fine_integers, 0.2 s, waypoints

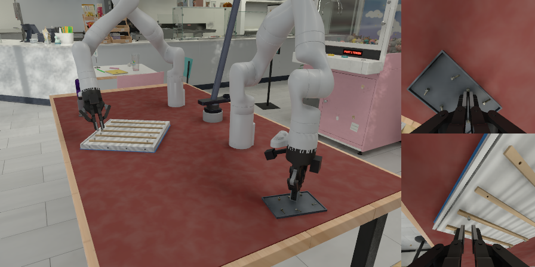R 556 25 71, -4 44 -90, -100 0 5, 12. L 154 732 28, 0 0 -100, -86 -51 0, 2. Camera 730 1251 489, -44 -82 -36, -88 47 0
55622,2481,7149,-19769,20022,5061,1211,15399,73208,2804,-27279,15526,-25,190

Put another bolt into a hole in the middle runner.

55256,3307,7350,-19774,20018,5062,1212,15493,73145,3462,-27270,15513,-23,0
